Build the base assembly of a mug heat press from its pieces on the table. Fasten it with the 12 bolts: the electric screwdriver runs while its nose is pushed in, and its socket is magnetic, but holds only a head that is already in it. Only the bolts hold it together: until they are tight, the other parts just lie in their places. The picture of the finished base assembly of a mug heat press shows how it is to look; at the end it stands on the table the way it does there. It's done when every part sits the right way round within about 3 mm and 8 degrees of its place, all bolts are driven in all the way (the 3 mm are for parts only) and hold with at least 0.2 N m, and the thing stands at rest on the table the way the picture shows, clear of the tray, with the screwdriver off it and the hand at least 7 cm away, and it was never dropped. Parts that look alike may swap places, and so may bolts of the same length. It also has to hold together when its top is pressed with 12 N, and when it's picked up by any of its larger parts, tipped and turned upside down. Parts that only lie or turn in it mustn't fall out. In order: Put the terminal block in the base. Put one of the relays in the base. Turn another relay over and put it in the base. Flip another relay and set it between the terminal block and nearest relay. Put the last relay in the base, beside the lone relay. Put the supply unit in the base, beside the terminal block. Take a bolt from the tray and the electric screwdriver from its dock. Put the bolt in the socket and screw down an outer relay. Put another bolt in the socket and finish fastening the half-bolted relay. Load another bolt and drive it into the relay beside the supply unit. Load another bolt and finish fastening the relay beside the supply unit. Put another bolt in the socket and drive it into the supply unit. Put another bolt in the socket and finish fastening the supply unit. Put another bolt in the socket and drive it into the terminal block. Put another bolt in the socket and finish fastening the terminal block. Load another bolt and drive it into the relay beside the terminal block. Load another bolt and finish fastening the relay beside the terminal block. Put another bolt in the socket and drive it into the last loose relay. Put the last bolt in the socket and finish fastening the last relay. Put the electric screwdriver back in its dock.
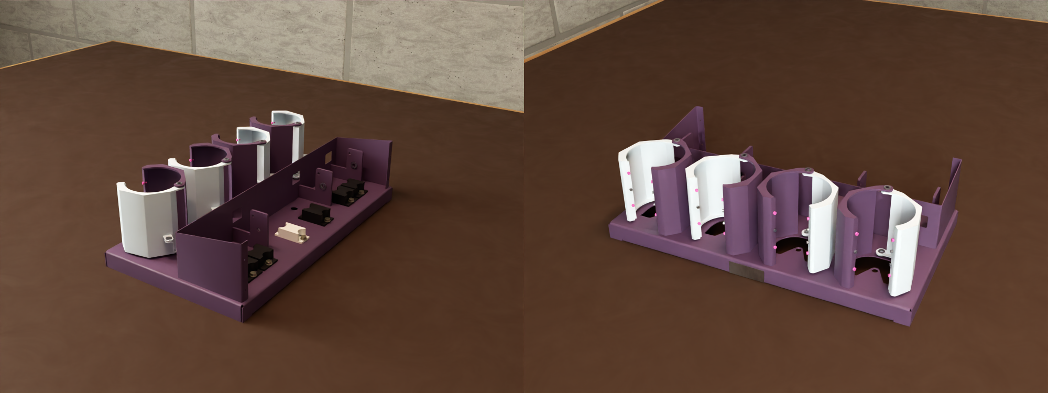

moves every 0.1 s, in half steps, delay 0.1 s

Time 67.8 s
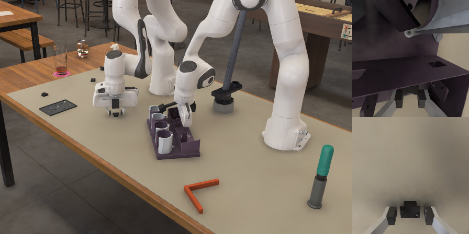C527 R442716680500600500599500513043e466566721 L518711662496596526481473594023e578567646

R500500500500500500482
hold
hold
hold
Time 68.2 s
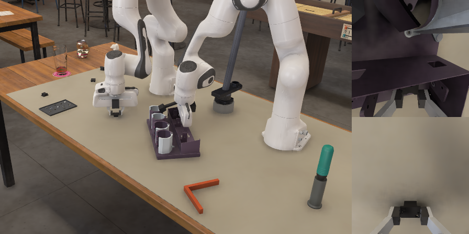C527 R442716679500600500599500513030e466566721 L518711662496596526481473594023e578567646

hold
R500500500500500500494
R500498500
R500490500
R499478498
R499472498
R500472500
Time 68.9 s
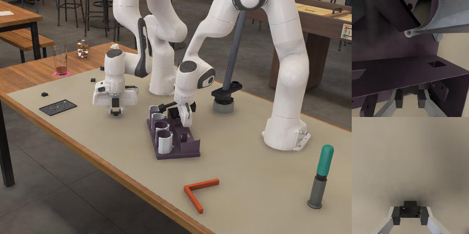C527 R442714679500600500599500513030e467565723 L518711662496596526481473594023e578567646

R500482500
R500492500
hold
hold
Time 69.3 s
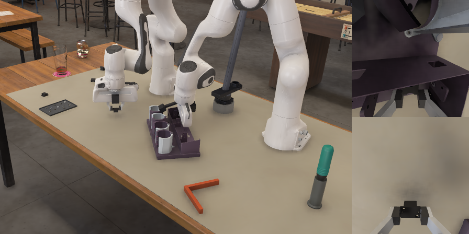C527 R442710679500600500599500513030e469562727 L518711662496596526481473594023e578567646

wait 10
L500500500500500500515
L500500500500500500506
hold
hold
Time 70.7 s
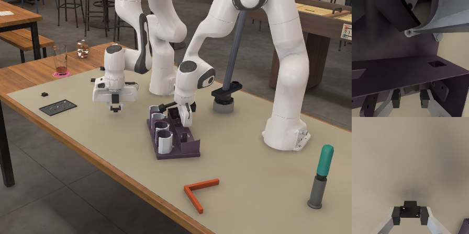C527 R442710679500600500599500513030e469562727 L518711662496596526481473594037e578567646

hold
hold
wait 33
R500496500498504501500 L500498500
R500488500497512499500 L500490500
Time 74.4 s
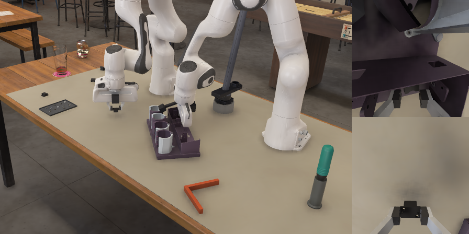C527 R442710679499600499599501512030e470562727 L518710662496596526481473594029e578567646

R502478496496524498500 L503478501
R508472490495544496500 L504460500
R515468482492562495500 L506446501502498499500
R515468479493572493500 L503432501508494502500
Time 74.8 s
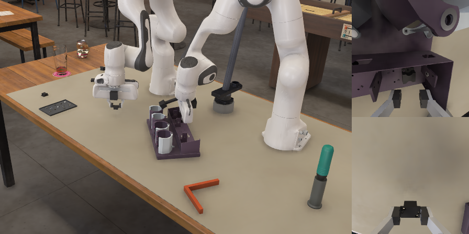C527 R443705678501600496599499488030e472560730 L518704662496596526481473594029e583564645

R513472480493574493500 L498426497518490503508
R515474482494576490500 L481426484531484504500
R516476483493576488500 L465430470543480504500
R514476484494576487500 L449434456555476506500
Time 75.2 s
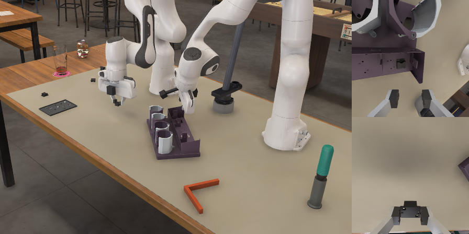C527 R447698673504599488572489431030e480557734 L515688659489589545472454584037e597557637

R514478484495574484500 L438436449564472505500
R514478484494574483500 L430438444569472502500
R511480484493574481500 L429440443573474500500
R511480484492574479500 L431444442576476498500
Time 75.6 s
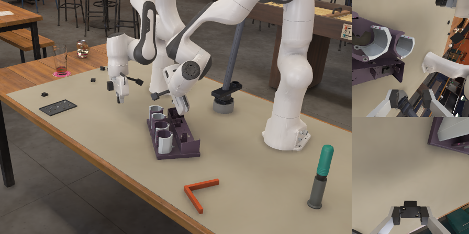C527 R450694671507598481528480406030e483556736 L504676650477564574461425553037e596557631

R513480483490572476500 L432444439573480497500
R514478484490570473500 L431444434569486497500e426542461
R514480484490570469500 L431444434563490496500
R514478484488568465500 L432448443554494497500
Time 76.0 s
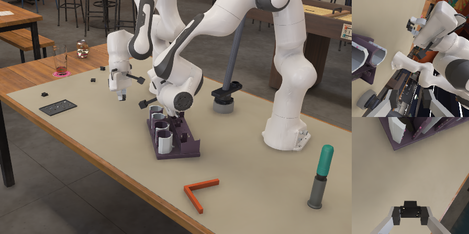C527 R452690667511594469472473408030e487555738 L489664637467522592454411505037e583563623

R515478482489566462500 L436454465541496498500
R513478483488566458500 L449472505523498500500
R513478483486562455500 L463488535
R513476483485560453500 L476498541
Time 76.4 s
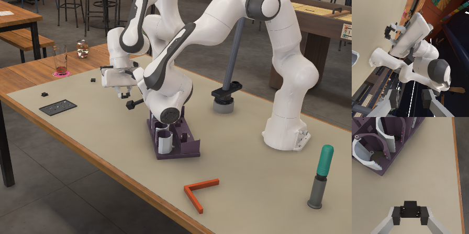C527 R456685663517587453424481438030e490554741 L478656634465500594453414483037e573571618

R515474482485556448500 L486500530
R515472482482552445500 L493500516
R515470479480548442500
R518466475477544439500
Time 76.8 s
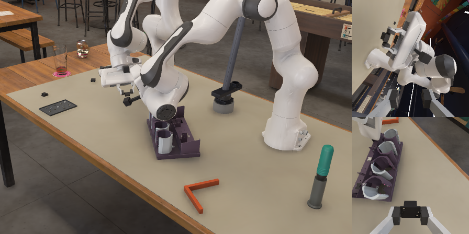C527 R459680659525572435404511475030e491553744 L475656639465500594453414482037e572571620

R521462473469534439500
R527452467451518448500
R531440459437506459500
R533432458433500468500
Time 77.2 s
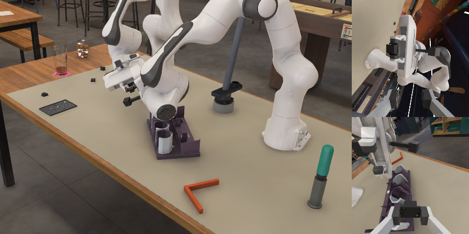C527 R464670652533539414412545486030e491553746 L475656639465500594453414482037e572571620

R531434462443500476500
R524450471461500486500
R516470481479500492500
R509486492491498496500
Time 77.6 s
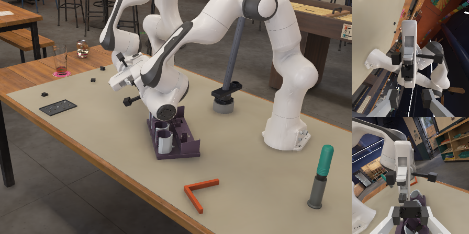C527 R470658645535502407419550470030e486554743 L475656639465500594453414482037e572571620

R503496498
hold
hold
R500500500500502500500
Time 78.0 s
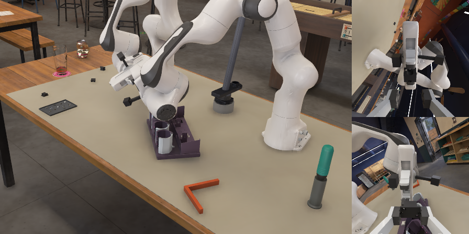C527 R471657644536500407419550468030e486554742 L475656639465500594453414482037e572571620

hold
hold
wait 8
L499500503
L496502512
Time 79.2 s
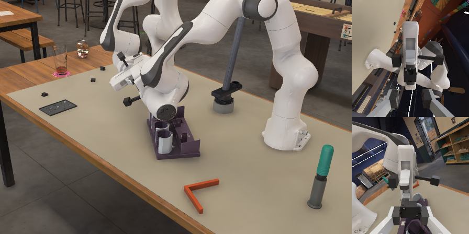C527 R471657644535500406419550469030e486554743 L475656639465500594453414482037e572571620

L494502520
L493500523
L493498519
L492500514
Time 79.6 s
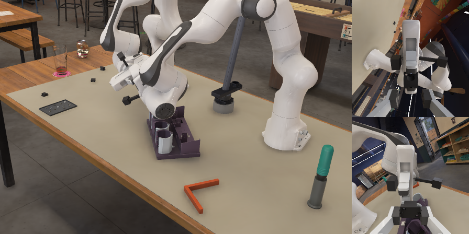C527 R471657644535500406419550469030e486554743 L474656643465500594453414482037e572571621

L496500509
hold
L500500500500498500500
hold
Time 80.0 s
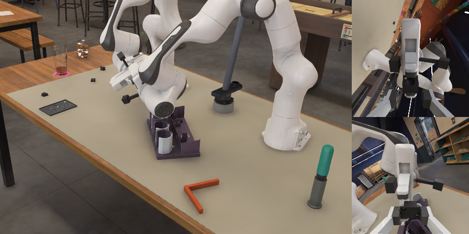C527 R471657644535500406419550469030e486554743 L473656645465500594453414482037e572571621

L500500500
L500500500500500500480
hold
L500500500
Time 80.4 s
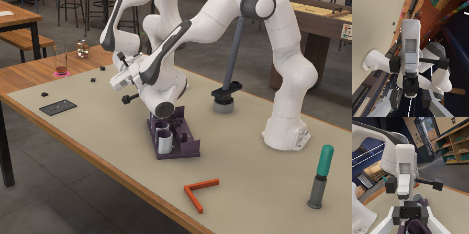C527 R471657644535500406419550469030e486554743 L473656644464500593453414482028e572571621

R500500500
hold
L501500502500500500492
hold
hold
hold
hold
hold
L500500500
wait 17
R500500500498500501517
hold
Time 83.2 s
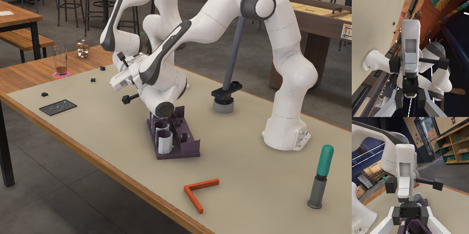C527 R471657644536500407419550469030e486554742 L473656644464500593453414482023e572571621

R500500500500500500500
hold
hold
hold
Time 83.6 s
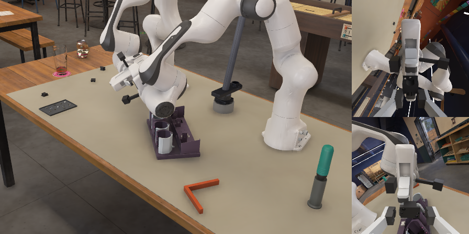C527 R471657644536499407419550469047e486554742 L473656645464500593453414482023e572571621

R499500503
R495500515
R488500531504500502500 L501500497497500499500
R480502555509500504500 L505500485493500497500
R468502574512500504493 L513502471487500494500
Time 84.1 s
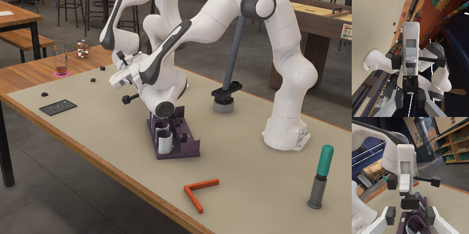C527 R469657649535502407418550470047e487554744 L473656644464501593453414483023e572571622

R452510582518500506500 L528514454467500488500
R437516577520500506500 L546526446448500480500
R424524568522500510500 L559538452433500476500
R416532562525500510500 L566550459425500474500
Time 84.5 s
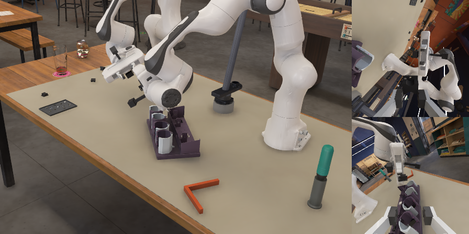C527 R458660665535515407416549477040e492552753 L481660634465530589444418505023e579566622

R415536560530500510500 L564550467419504479500
R414536563532500511500 L563546466417510483500
R414534563533500512500 L562544467417518488500
R414534563533500512500 L562544467421524490500
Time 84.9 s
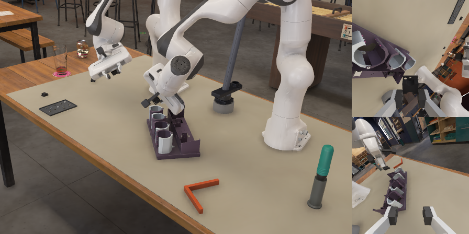C527 R438668680532539414412546488040e487553754 L496672625479582554435447555023e595557628

R416532559533500512500 L561544469425530490500
R419530555533500512500 L563544468432536488500
R419530559537500515500 L571546466440544487500
R423534566540500515500 L580552462449548489500
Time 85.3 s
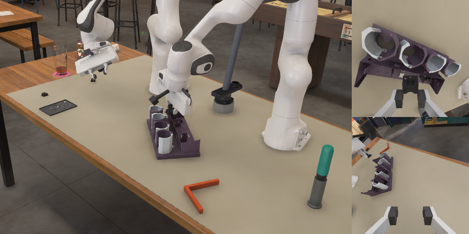C527 R421674693528561426408540498040e481553753 L510681618494599512452487587023e600556629

R430534576540502515500 L587556458460546489500
R439536585540502515500 L586558456469540488500
R447534594540502515500 L569562464482528490500
R459532601540500515500 L546566479491514494500
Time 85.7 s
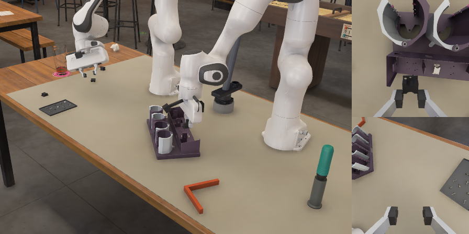C527 R408681710520582446405529509040e478554753 L526693610502599489479511597023e600556627

R470530603540500515500 L523558488496506498500
R479530603537500515500 L507542496497502499500
R484530604533500512500 L500522500
R487528604533500512500
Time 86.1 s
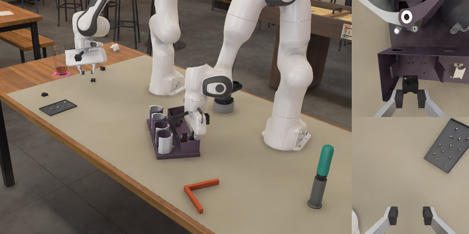C527 R403688732511594469402517514040e477554755 L530702609503599487482514597023e591559628

R488530606531500512500
R487532604528500511500
R486534607525502510500
R486532603524500509500
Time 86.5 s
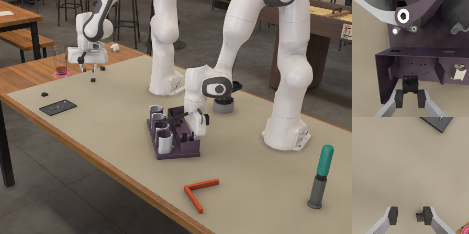C527 R400694754504599488402506517040e472555757 L529702609503599487482514597023e591559628

R488530599520500506500
R491526592515500505500
R496518573510500505500
R497512549507500503500
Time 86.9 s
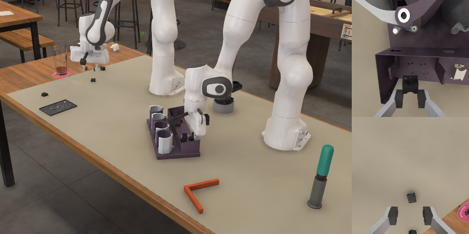C527 R398699773500600498401500517040e465558759 L530702609503599487482514597023e591559628

R499508524
R500504507503502501500
hold
hold
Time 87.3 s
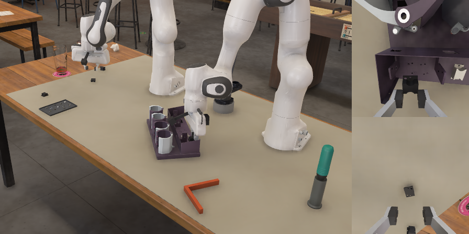C527 R398700776499600500402499518040e464558759 L529702609503599487482514597023e591559628

hold
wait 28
R500502500500496500504 L499502498e495502508
R501506502500488500500 L497512499
R502508503500476500500 L494522499
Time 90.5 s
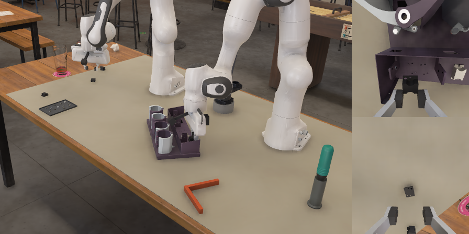C527 R398700776499600500401499517043e464558759 L529702608503599487482513597023e591559628

R502512503500458500500 L494526499
R500514504500440500500 L494524499
R500516504500430500500 L494520499
R500514504500426500500 L497516499
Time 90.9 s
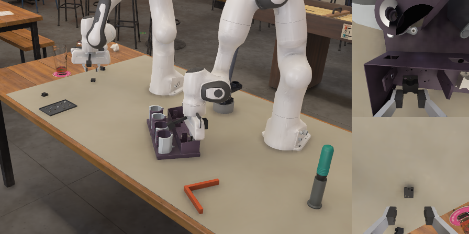C527 R399702777499600500401499487044e461559760 L528707608503599487482514597023e585562629

R502514503500424500500
R502512503500424500500 L500504500
R504512502500424500500
R504514502500424500500e489506521 L500500500
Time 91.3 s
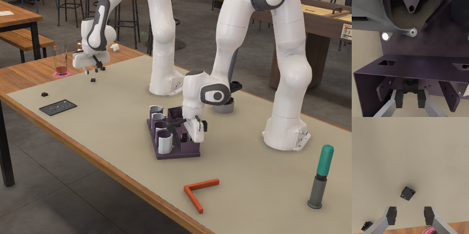C527 R399705778499600500423499436044e459561762 L528709608503599487482514597023e582563629

R502514503500426500500
R500512504500428500500
R500512504500430500500
R502514503500440500500
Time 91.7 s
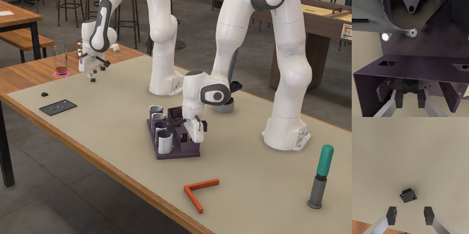C527 R399708779500600500469500405044e457562765 L528709608503599487482514597023e582563629

R501512502498458501500
R499508503499476503500
R499504503501490502500
hold
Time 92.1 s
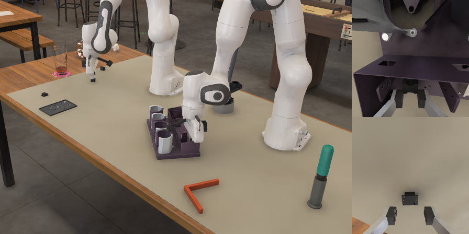C527 R399710779499600500503500400044e455563768 L528709608503599487482514597023e582563629

hold
R500500500
hold
hold
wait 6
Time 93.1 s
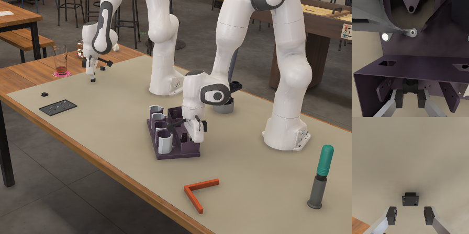C527 R399711779499600500504500400044e454564768 L528709608503599487482514597023e582563629

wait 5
R500504500
R500512500500498500500 L500504500
R500518500 L500506500500498500500
R500520500 L502506499
R500520500
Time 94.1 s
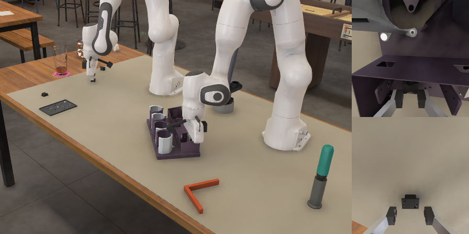C527 R399713779499600500505500400044e451566769 L528710608503599487481514597023e581564629

R498514501
R500508500
hold
hold
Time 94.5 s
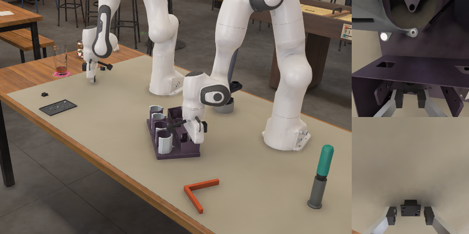C527 R399716779499600500505500400044e449567769 L528710608503599487481513597023e581564629

R500500500500500500482
hold
hold
hold
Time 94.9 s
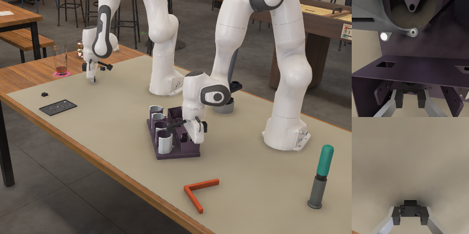C527 R399716779499600500505500400030e449567769 L528710608503599487481513597023e581564629

hold
R500500500500500500494
hold
R502490499 L500502500
R502480499
R501472502
R501472502499500498500
